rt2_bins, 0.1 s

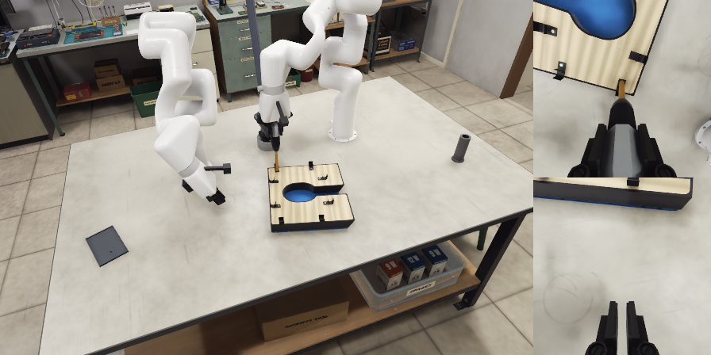R 365 -299 104, 8 44 -90, 98 -19 0, 8. L 235 -44 231, -1 -1 -100, 0 -100 1, 29. Camera 1276 -384 923, -74 21 -64, 32 95 -6

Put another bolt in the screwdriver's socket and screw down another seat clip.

0 128 128 128 128 128 128 229 128 128 129 128 128 128 252
